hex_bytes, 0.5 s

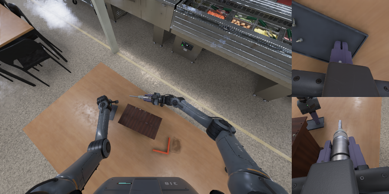R -1 786 311, -91 34 25, 27 1 96, 34. L -335 923 258, 0 100 -1, 0 1 100, 2. Base. Head 0 68. Camera 938, 0 93 38, 100 0 0

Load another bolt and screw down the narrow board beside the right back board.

800800800800800800FFF7688786508007C6855FEB800800800800800
